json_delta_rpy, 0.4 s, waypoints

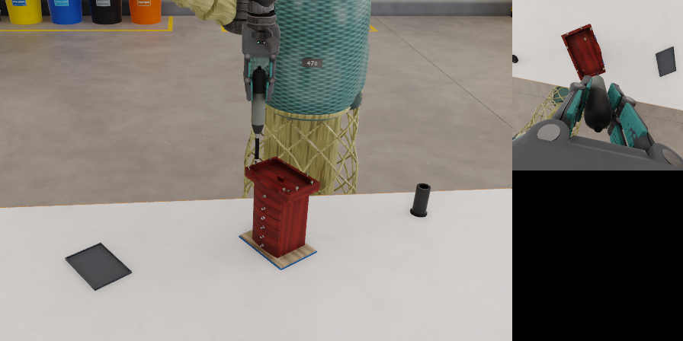R 630 -141 403, 0 0 -100, 10 -100 0, 30. Base. Camera 1823 -93 854, -87 -4 -49, -6 100 3

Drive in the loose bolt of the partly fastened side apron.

{"arm": {"position": {"x": 2.0, "y": 0.1, "z": -2.0}, "rotation": {"roll": -0.2, "pitch": -0.1, "yaw": 0.3}, "grip": 0.00}, "base": {"forward": -0.1, "left": 0.0, "turn_left": 0.0}}
